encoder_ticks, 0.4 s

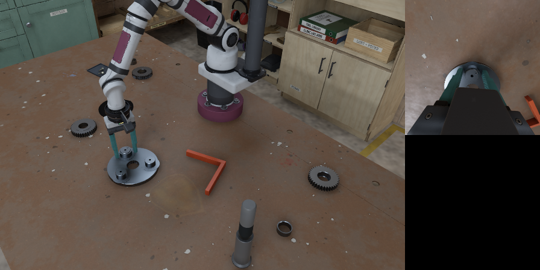R joints 0 43 104 -10 38 95, 404 -3 26, 0 0 -100, -97 26 0, 47. Camera 737 746 758, -50 -57 -65, -75 66 0
2052,2540,3231,1934,2480,3131,47

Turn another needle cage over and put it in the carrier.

2053,2497,3234,1922,2527,3116,47
